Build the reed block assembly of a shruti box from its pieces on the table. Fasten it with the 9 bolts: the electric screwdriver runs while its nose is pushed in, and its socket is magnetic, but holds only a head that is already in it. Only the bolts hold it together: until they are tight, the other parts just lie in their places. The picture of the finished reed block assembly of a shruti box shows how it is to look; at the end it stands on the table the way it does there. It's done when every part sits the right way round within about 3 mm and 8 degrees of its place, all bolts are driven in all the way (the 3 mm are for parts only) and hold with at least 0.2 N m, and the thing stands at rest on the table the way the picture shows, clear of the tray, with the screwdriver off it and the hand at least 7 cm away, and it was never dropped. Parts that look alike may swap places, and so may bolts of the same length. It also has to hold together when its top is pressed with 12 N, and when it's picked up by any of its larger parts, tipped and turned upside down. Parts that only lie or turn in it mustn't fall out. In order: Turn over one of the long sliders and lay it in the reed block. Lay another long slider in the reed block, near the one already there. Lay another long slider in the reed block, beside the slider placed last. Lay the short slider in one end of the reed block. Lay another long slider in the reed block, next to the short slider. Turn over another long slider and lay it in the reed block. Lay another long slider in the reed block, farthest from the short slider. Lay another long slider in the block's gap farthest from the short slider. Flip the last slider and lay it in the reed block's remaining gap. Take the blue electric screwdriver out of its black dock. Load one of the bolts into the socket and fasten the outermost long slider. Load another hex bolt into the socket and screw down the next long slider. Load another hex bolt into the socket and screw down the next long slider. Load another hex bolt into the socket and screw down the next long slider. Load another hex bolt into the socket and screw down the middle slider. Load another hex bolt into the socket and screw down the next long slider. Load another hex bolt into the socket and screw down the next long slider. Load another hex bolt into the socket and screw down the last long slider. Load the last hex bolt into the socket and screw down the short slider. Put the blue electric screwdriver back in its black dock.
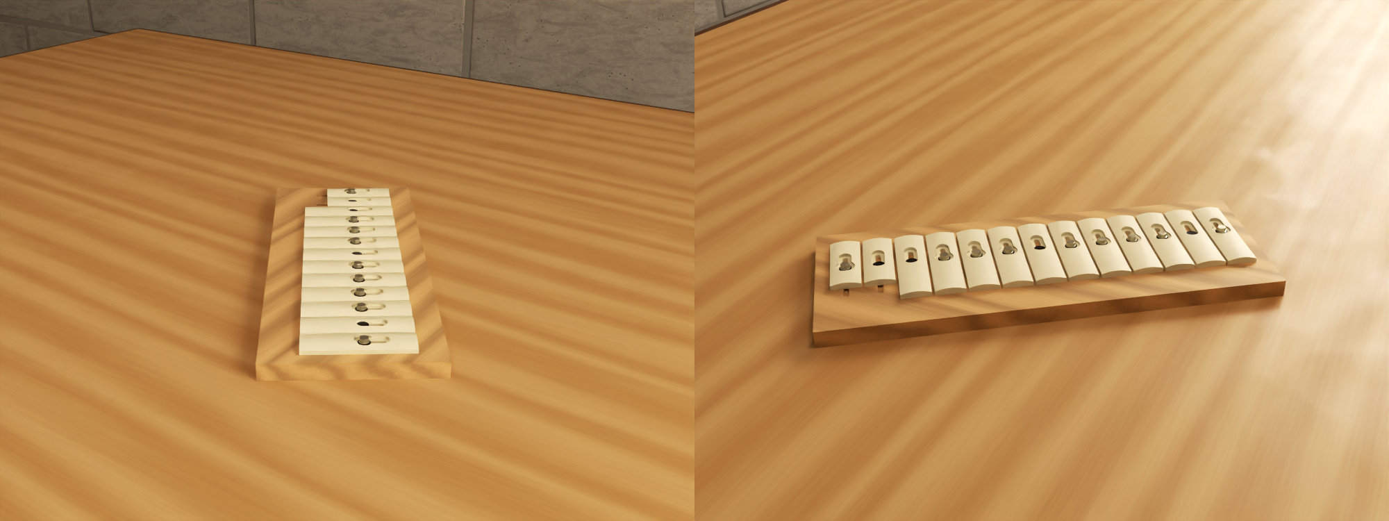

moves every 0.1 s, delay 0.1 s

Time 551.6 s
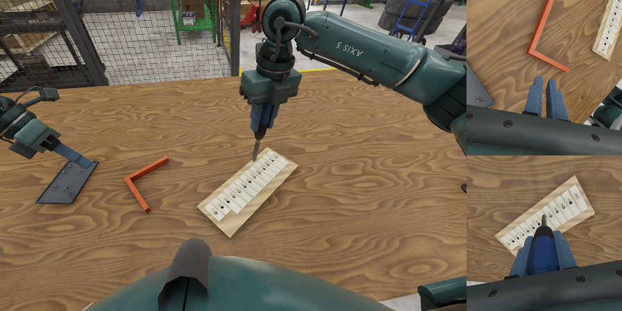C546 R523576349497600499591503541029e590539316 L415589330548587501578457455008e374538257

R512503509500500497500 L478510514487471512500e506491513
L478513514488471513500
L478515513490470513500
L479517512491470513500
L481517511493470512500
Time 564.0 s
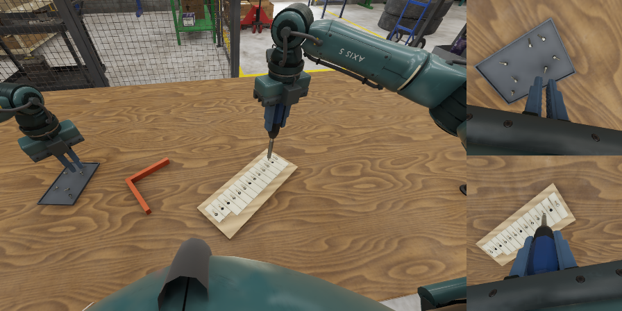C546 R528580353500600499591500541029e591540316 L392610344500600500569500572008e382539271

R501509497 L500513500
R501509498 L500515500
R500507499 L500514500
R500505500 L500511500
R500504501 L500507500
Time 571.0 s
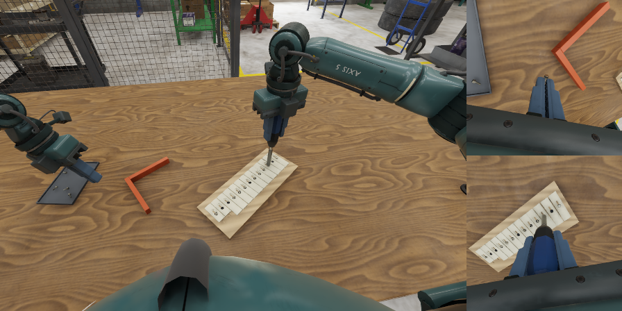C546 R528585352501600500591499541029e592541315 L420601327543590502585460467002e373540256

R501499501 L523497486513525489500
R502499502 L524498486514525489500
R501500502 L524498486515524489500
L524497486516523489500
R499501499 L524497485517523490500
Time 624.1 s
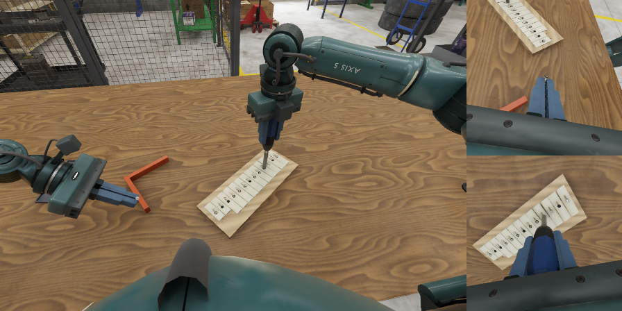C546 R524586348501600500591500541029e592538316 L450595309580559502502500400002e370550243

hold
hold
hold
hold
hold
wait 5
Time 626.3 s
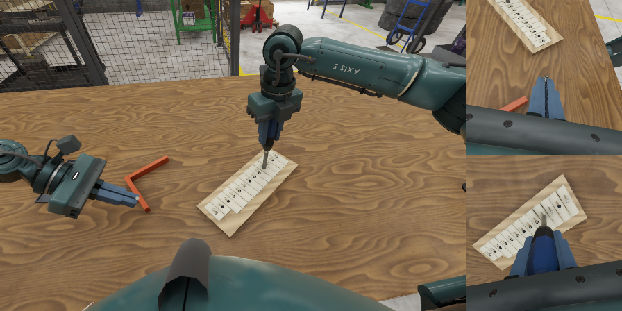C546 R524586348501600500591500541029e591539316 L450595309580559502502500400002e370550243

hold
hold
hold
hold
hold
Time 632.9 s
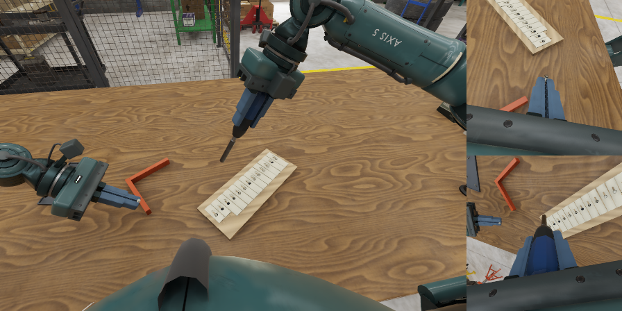C546 R502563332458590491582542539029e593537315 L450598309580560502502500400002e371550243

R457500476503500501500e471493513
R457500476503500500500 Le499503499
R456500476e463491512
R456501475502501500500
R456499475503501501500
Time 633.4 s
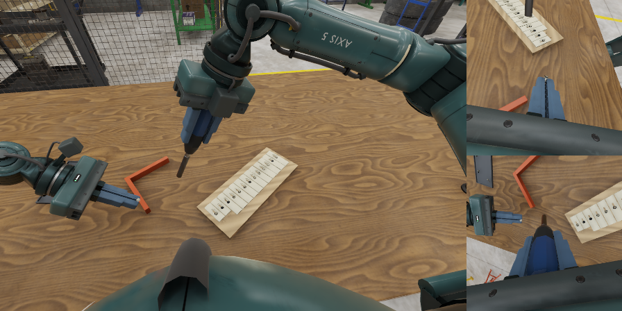C546 R477563318458591496583540540029e575532321 L450597309580560502502500400002e370550243

R457502474503500501500
R468502481502500500500
R481501489
R492500496
hold
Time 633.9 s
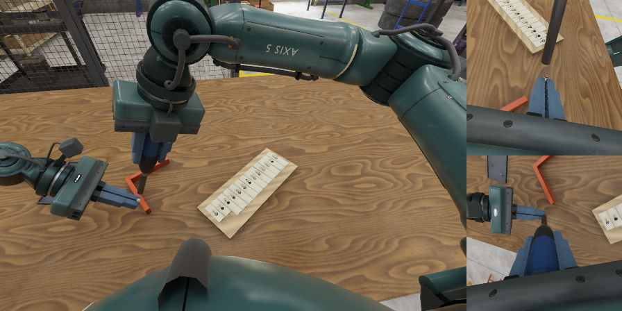C546 R464564310458591498583539541029e560530323 L450597309580560502502500400002e370550243

R500500500
hold
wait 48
L500499501
L500496502
L501493503
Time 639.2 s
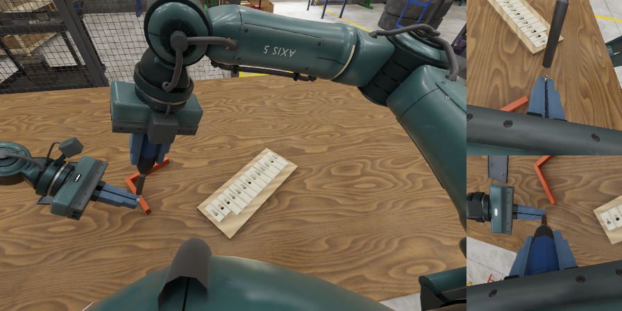C546 R465564310458591498583539541029e560530323 L450596309580560502502500400002e370550243

L501493503
L502494502
L502494501
L502495499
L502496498
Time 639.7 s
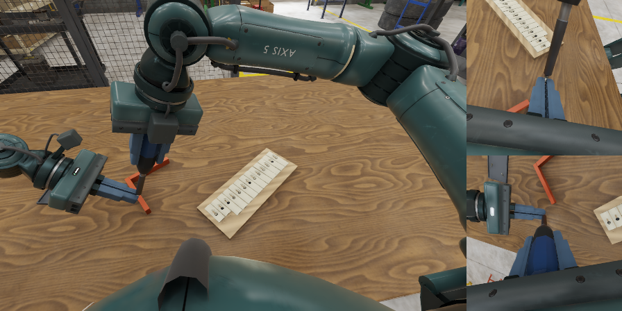C546 R464564310458591498583539541029e560530323 L451593310580560501502500400002e371549244

hold
L499498500
L499498502
L502499502
L503500501
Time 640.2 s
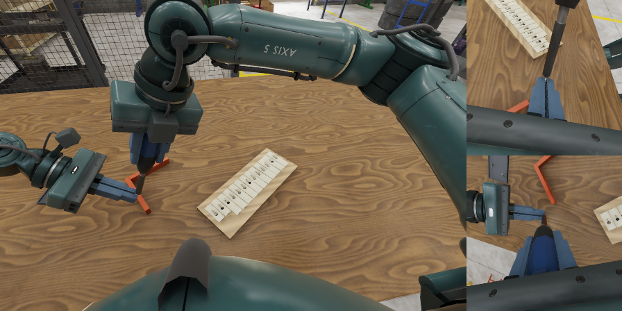C546 R465564311458591499583539541029e560530323 L451592310580560501502500400002e371549244

L502500497
L499499497
L498498500
L499498503
L502500502
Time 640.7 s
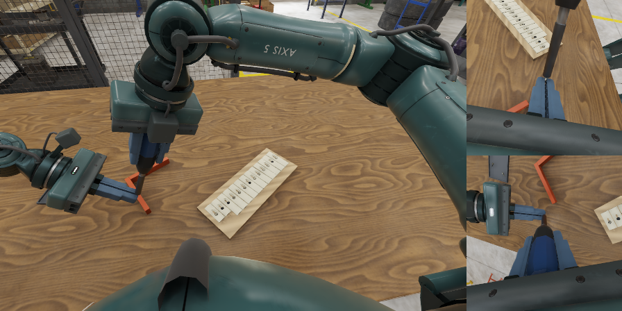C546 R464564310457590498582539541029e561530323 L451592310580560501502500400002e371549244

L503499500
R500500499500500500500 L502497499
L501495500
R499501500 L502495500
L502495500
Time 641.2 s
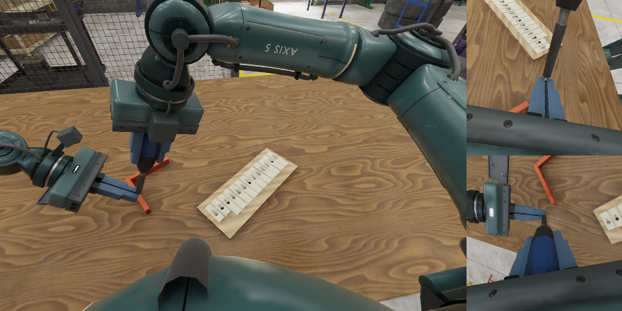C546 R465563310458591498582539541029e561530323 L452592310580560502502500400002e371549244

L502494500
L502494500
hold
L502497500
L501500500
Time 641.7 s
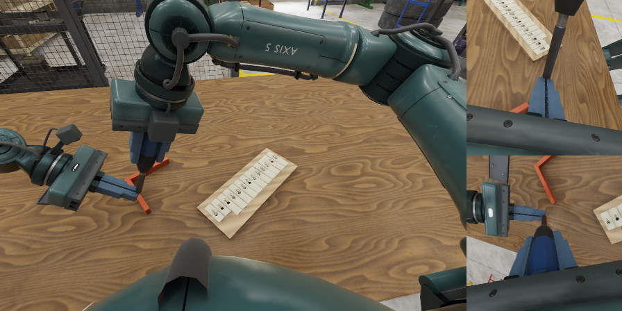C546 R465563310458591498582539541029e561530323 L452591310580560502502500400002e371548245

L500501500
L499501500
L499501500
hold
hold
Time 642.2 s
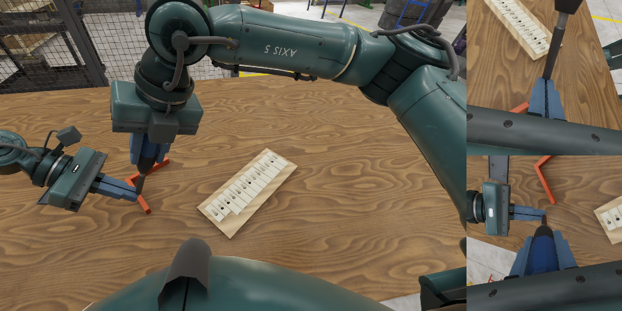C546 R465564310458591499582539541029e561530323 L452592310580560502502500400002e371549244

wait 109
L501500500500500500514
L501500500500500500507
hold
hold
R500498500 L497500500
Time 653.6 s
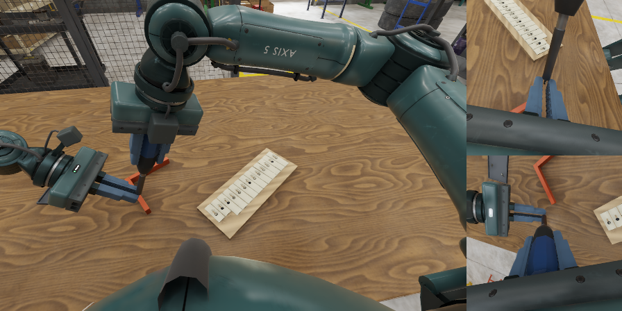C546 R465564310458591499583539541029e560530323 L452592310580560502502500400008e371549245

R501496500 L490499500
R509497505500500498500 L481495502
R524503514501500495500 L472489506
R537509523501500492500 L463488511498498503505
R542511525500500491500 L455495513493494510500
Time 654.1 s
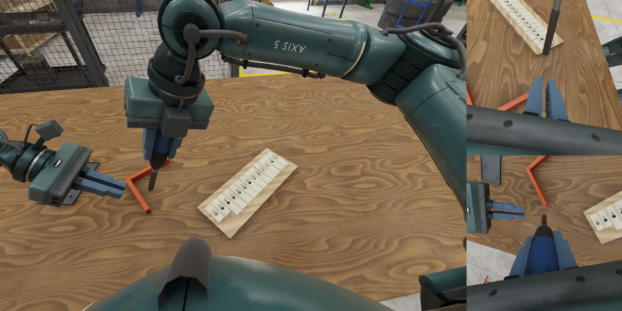C546 R474565316464593499585533541029e567530322 L440588312579561502503499400012e370547242

R542510526500500490500 L450502514489490516500
R542510526500500490500 L448504515487487519497
R541510526500500490500 L448503516487486520500
R542510526500500491500 L448503517488485521507
R542510526500500491500 L447506517489484522500
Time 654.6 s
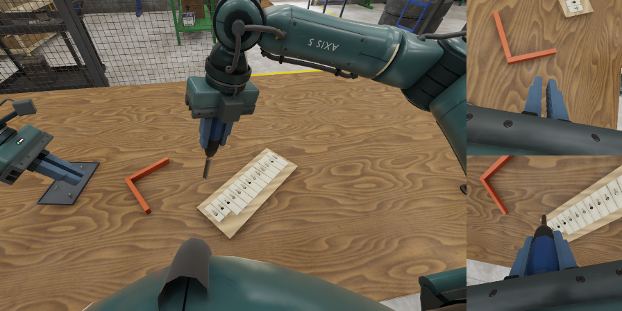C546 R496571330481598499589518541029e580532320 L413589320555583501528483406009e370543245

R542511526500500490500e518498493 L448511516490482522500
R540512526501500490500 L450517515492482521500e504494513
R540513526501500490500e514501495 L452525514493482521500
R535511522501500492500 L455530513495481522500
R523510514500500495500 L459538511496481522500
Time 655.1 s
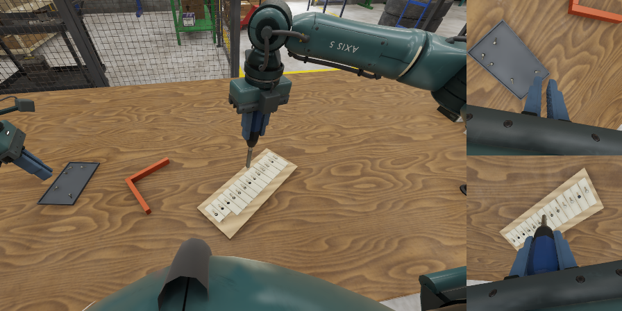C546 R517578343498600500591502541029e588532317 L387599328520598500563487423010e372542253

R511503507500500497500 L466533509498483519500
R504501502 L478523506500489513500
R501500501 L489511504500494507500
L496504501500498503500
hold
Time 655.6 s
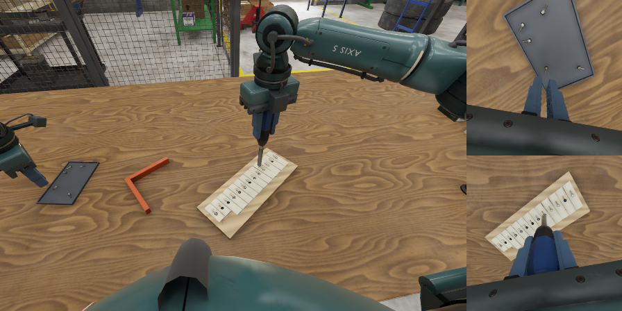C546 R520579345500600500591500541029e589532316 L376609331501600500577499436010e374544256

hold
hold
hold
hold
hold
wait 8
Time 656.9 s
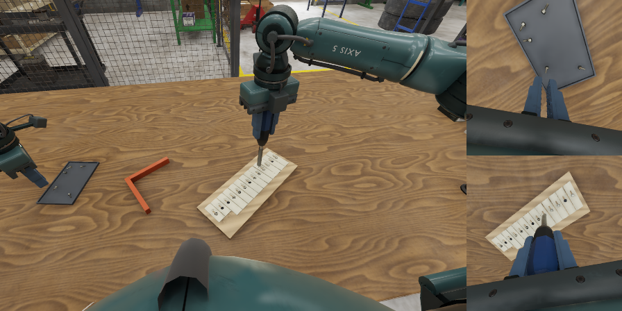C546 R520579345500600500591500541029e589532316 L376609330500600500577500436010e374544256

hold
hold
hold
hold
hold
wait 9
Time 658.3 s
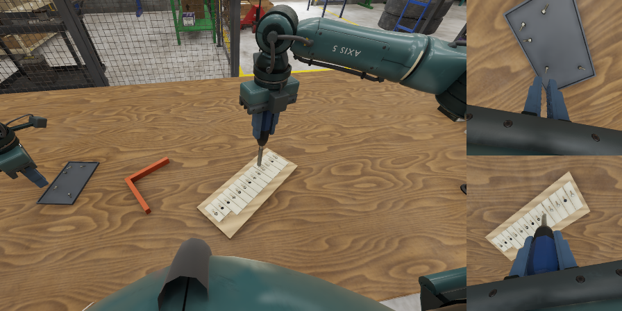C546 R520579345500600500591500541029e589532316 L376609330500600500577500436010e374544256

hold
hold
hold
hold
hold
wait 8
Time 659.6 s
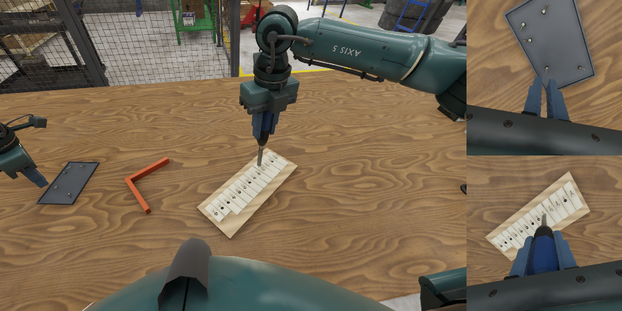C546 R520579345500600500591500541029e589532316 L376609330500600500577500436010e374544256

hold
hold
hold
hold
hold
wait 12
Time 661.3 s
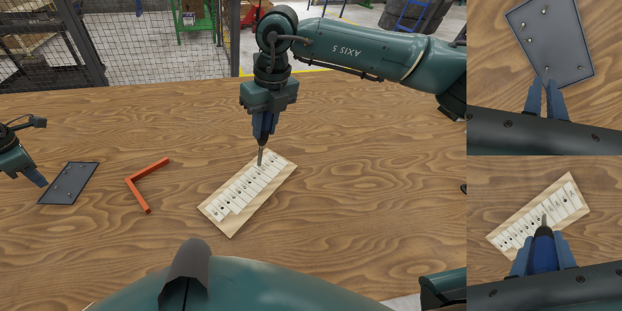C546 R520579345500600500591500541029e589532316 L376609330500600500577500436010e374544256

hold
hold
hold
hold
hold
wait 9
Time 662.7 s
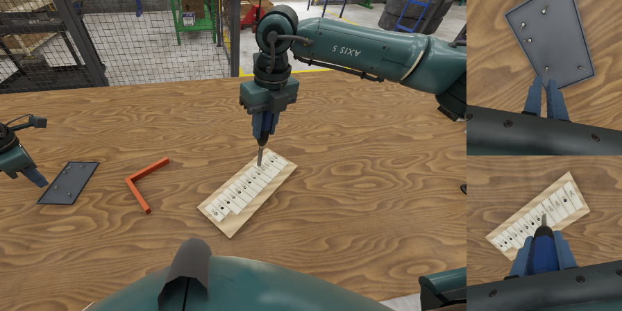C546 R520579345500600500591500541029e589532316 L376609330500600500577500436010e374544256

hold
hold
hold
hold
hold
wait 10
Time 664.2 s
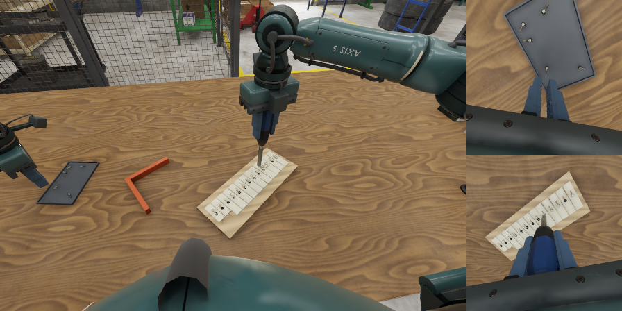C546 R520579345500600500591500541029e589532316 L376609330500600500577500436010e374544256

hold
hold
hold
hold
hold
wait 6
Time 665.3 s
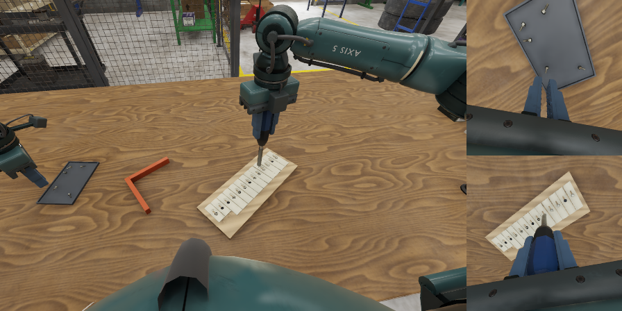C546 R520579345500600500591500541029e589532316 L376609330500600500577500436010e374544256

hold
hold
hold
hold
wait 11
L500501500500499500497
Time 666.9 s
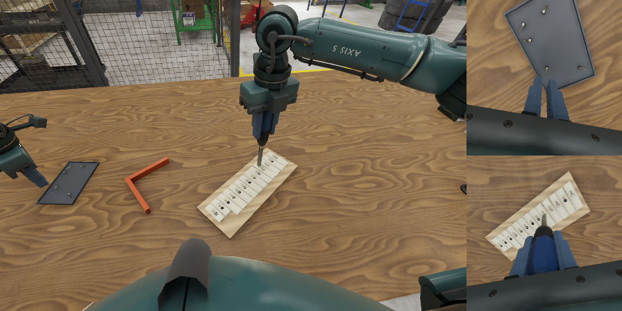C546 R520579345500600500591500541029e589532316 L376609330500600500577500436010e374544256

R501503498 L501505500500497500500
R502507497 L502509499500494500500
R502510497 L501512499500494500500
R500510498 L501513499500495500500
R500508498 L500512500
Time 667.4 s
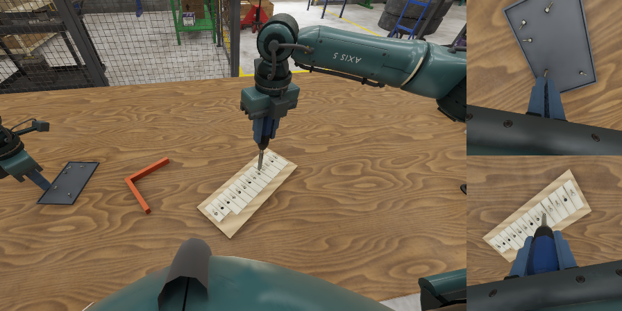C546 R520583344500600500591500541029e590534316 L377614330500600500582500443003e374545256

R500505499 L500509500
R500504501 L500505500
R499503502 L500503500
R499501499
R500501497
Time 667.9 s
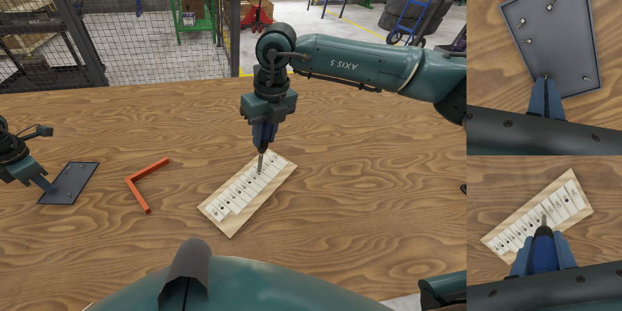C546 R520585344500600500591500541029e590535316 L377617330500600500582500443003e374546257

R502501499 L501500502
R503501502 L502500503
R501501502 L503500504
R498501500 L504500504
R499501498 L504500505
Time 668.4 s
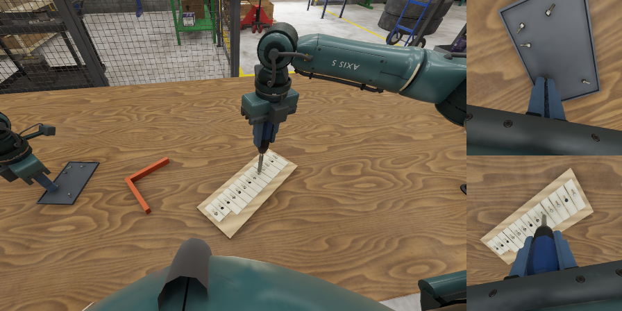C546 R520585344500600500591500541029e590535316 L378617332500600500582500443003e375547258

R502501498 L503500505
R502501501 L502499504
R500501503 L502499502
R497499500
R497498497 L500500500
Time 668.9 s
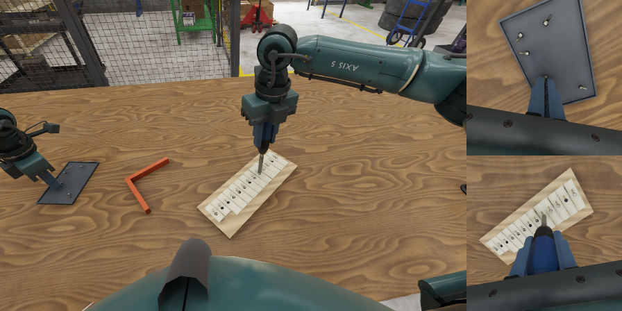C546 R520585344500600499591500541029e590535316 L379616333500600500582500443003e376547260

R499499498 L499500499
R501500500 L499500498
R501500501 L499500499
R500500502 L499500500500500500507
hold
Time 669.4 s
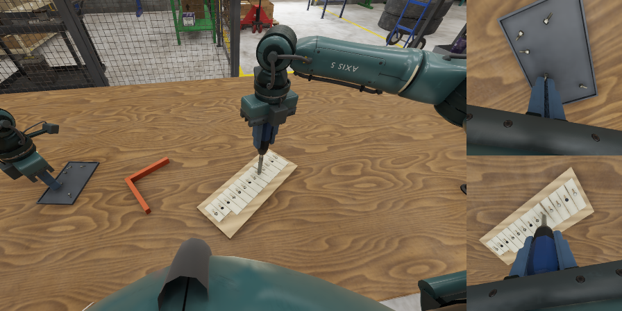C546 R520586344500600499591500541029e590535316 L379616333500600500582500443006e376547259

hold
hold
R500499500
L501501500
L501503500
L500504500
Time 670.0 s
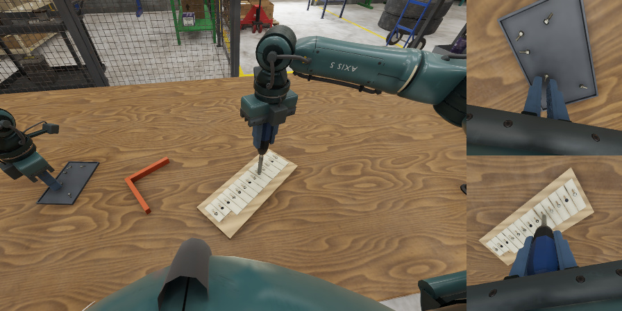C546 R521586344500600499591500541029e590535316 L379617333500600500582500443010e376547260

L499503500
hold
hold
L500500500500500500491
hold
hold
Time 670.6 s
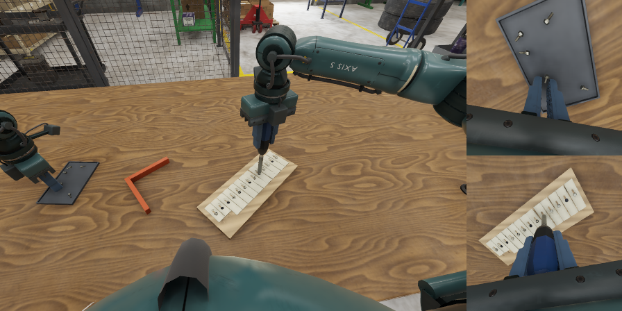C546 R521586344500600499591500541029e590535316 L379618333500600500582500443003e376547260

hold
hold
hold
hold
L500497500e499495500
Re500498500 L500493500
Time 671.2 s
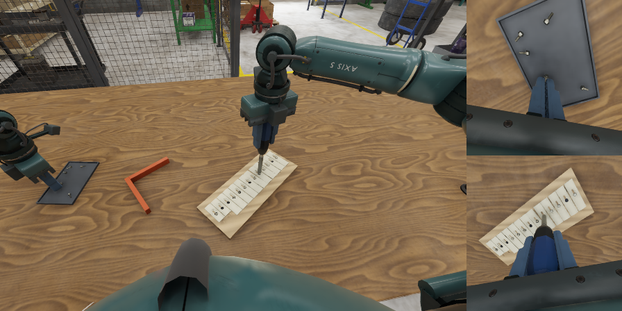C546 R521585344500600499591500541029e590535316 L379617333500600500582500443002e376546260

L499487501e499494499
L499484501
L500489500
L501493500
hold
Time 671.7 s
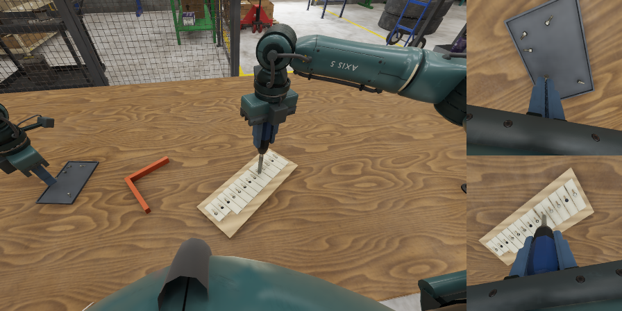C546 R521585344500600499591500541029e590535316 L379611333500600500582500443002e375544259

hold
hold
hold
L500500500
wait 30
L503496499500501500500
R501500501 L508488498500502498500
R501500502 L519483494501506494500
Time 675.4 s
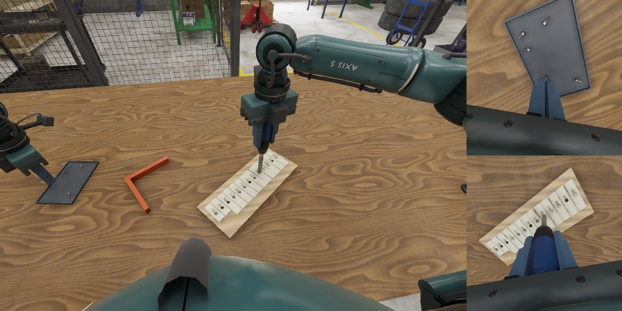C546 R521585344500600499591500541029e590535316 L380609333501600500582499442002e375543259

R501501501 L532486488502512488500
R500501500 L542490485502517484500
R499501500 L545493484503518483500
R498501499 L545495484504518483500
L544496483505518483500
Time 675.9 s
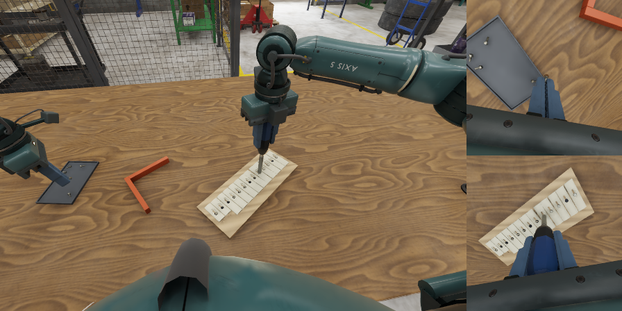C546 R520586344500600499591500541029e590535316 L401603326527596501560484421002e372543252

R498500499 L544496484506517482500
R498500499 L546495485508516482500
L546495485509516483500
R500500499 L546495484510516483500
R501501500 L545494484510515483500
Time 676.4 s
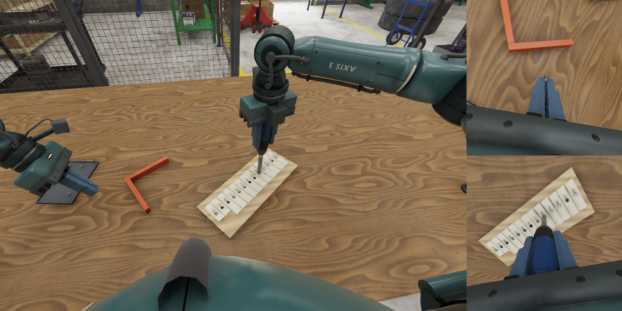C546 R520586344501600500591499541029e590535316 L428601316558581502525485404002e371547246

R501501501 L544493484511514483500e498503493
R501501502e501499500 L543491485512513483500
R501501502 L542490485513513483500e500506494
L535491487512510486500
R500502500 L523496491507506490500
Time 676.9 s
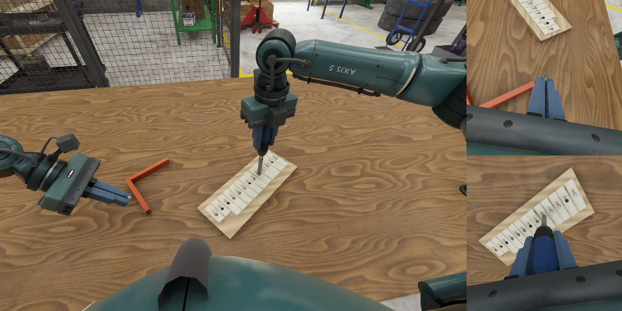C546 R521587344500600499591500541029e590536316 L447597310577563503502501400002e370550243

R499502500 L511497497504503495500
R499503499 L504500499
L501500500
hold
hold
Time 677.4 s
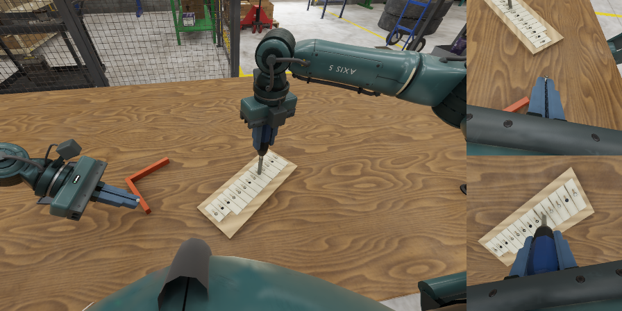C546 R521587344501600500591500541029e590536316 L450596309580560503500505400002e370551242

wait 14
R500503500
hold
R500504500
hold
hold
hold
R500504500
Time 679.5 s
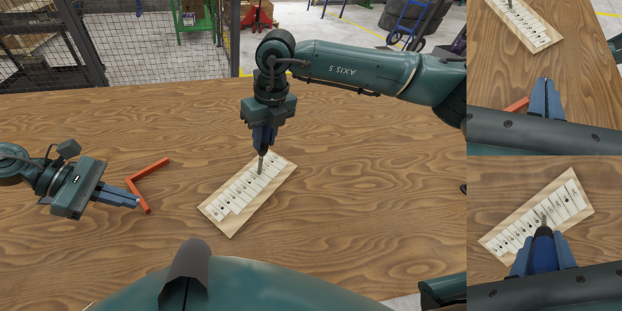C546 R521587344501600500591500541029e590536316 L450597309580560503500505400002e370551242

hold
hold
hold
hold
hold
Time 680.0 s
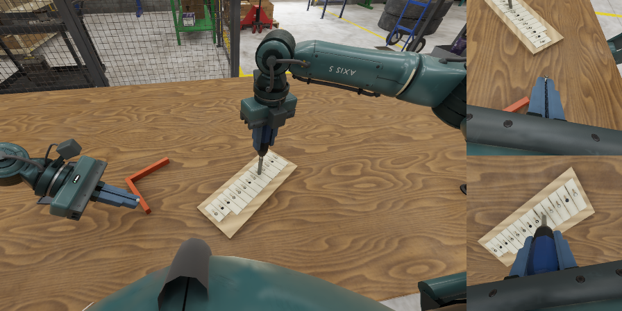C546 R521587344501600500591500541029e590536316 L450596309580560503500505400002e370551242

hold
hold
hold
hold
hold
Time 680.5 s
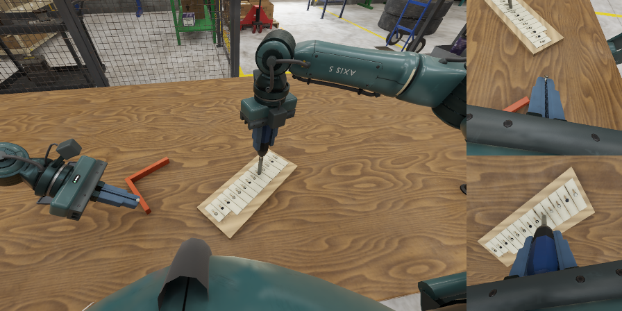C546 R521587344501600500591500541029e590536316 L450596309580560503500505400002e370551242

hold
hold
R500503500
hold
hold
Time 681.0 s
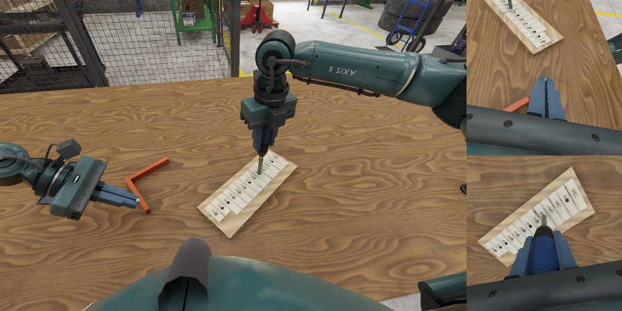C546 R521587344501600500591500541029e590536316 L450596309580560503500505400002e370551242

hold
hold
R500503500
hold
hold
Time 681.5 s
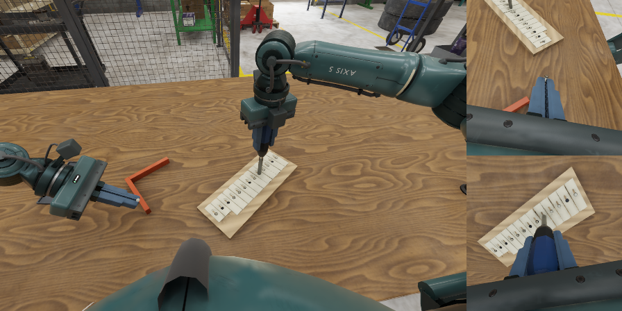C546 R521587344501600500591500541029e590537316 L450596309580560503500505400002e370551242

hold
hold
hold
hold
hold
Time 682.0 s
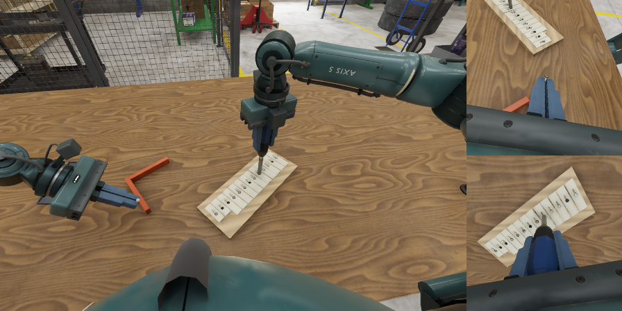C546 R521587344500600500591500541029e590537316 L450596309580560503500505400002e370551242

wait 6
R500503500
hold
R500504500
hold
hold
